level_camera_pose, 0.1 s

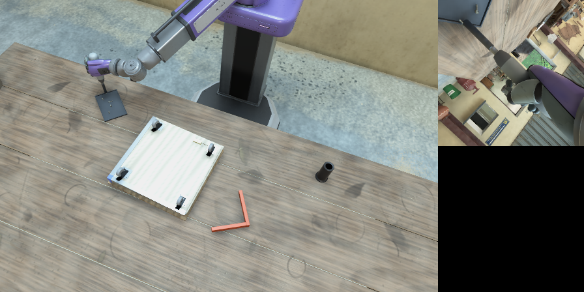R -463 946 991, -57 5 82, -80 20 -57, 0, tips 35 65 102, 19 32 74, 6 29 74, -8 26 68, -20 27 70. Base. Camera 1107, 5 85 53, 100 -5 0
R384737498443505582420520443000t500500500i500500500m500500500r500500500l500500500 B500500500

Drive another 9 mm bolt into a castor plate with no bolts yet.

R384736498443504582420520443000t499502499i501500498m500500501r499503484l502500481
